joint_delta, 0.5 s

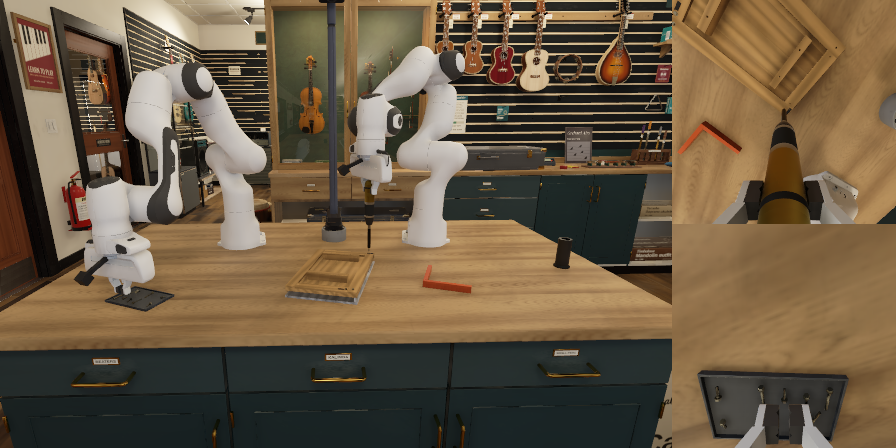R joints -32 28 9 129 -11 23 7, 556 -558 46, 0 0 -100, -36 -93 0, 7. L joints 29 -33 20 162 14 51 -29, 291 111 253, 0 0 -100, -92 -40 0, 31. Camera 1476 -18 463, -97 2 -26, 2 100 -1

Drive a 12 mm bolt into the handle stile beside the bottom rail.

R500500500500500500500501 L502504500513504484497469
